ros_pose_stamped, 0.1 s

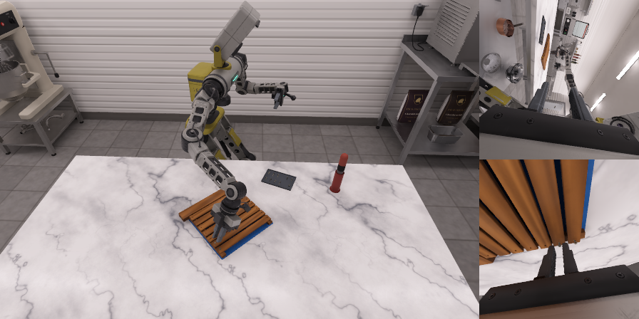R 294 -753 53, -24 -41 -88, 87 -50 0, 14. L 309 142 140, 0 -100 1, 0 1 100, 40. Base. Camera 585 -1324 987, -25 72 -65, 95 31 -1
right_pose: {position: {x: 0.2942, y: -0.7527, z: 0.0530}, orientation: {x: 0.840, y: 0.486, z: -0.210, w: 0.120}}
right_gripper: {position: 0.0144}
left_pose: {position: {x: 0.3094, y: 0.1418, z: 0.1398}, orientation: {x: 0.704, y: -0.001, z: 0.000, w: 0.710}}
left_gripper: {position: 0.0403}
base: {forward: 0.0000, left: 0.0000, turn_left: 0.000}

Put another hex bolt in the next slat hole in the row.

right_pose: {position: {x: 0.3097, y: -0.7221, z: 0.0646}, orientation: {x: 0.843, y: 0.504, z: -0.162, w: 0.092}}
right_gripper: {position: 0.0204}
base: {forward: 0.0000, left: 0.0000, turn_left: -0.001}
